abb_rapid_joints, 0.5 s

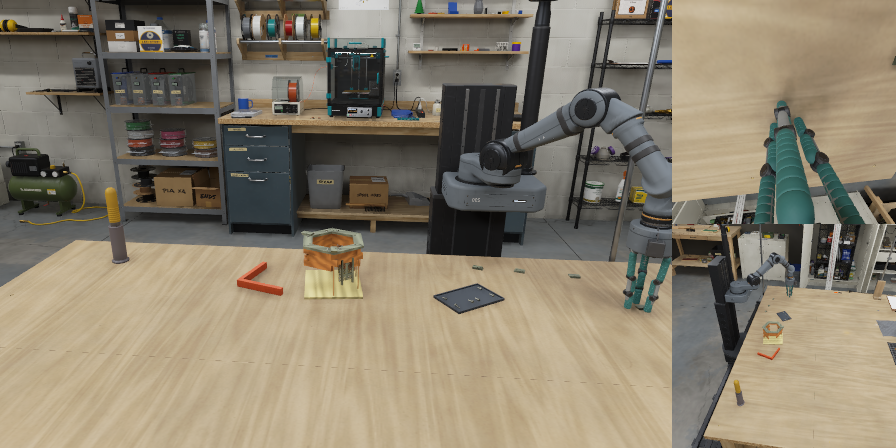R joints -10 -30 49 88 -14 50 78, 537 303 17, 0 0 -100, -77 -63 0, 32. Torso joints 680. Base. Camera 1672 -344 595, -94 -7 -33, -8 100 0
MoveAbsJ [-10.4,-30.1,49.0,88.0,-13.6,50.5,78.1], vmax, fine, tool0;
g_MoveTo 32.0;
Set_torso [679.9];
Set_base [0.0,0.0,0.0];

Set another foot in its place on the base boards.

MoveAbsJ [-10.1,-30.4,49.7,88.4,-12.9,48.5,78.6], vmax, fine, tool0;
Set_base [0.0,-0.3,0.0];
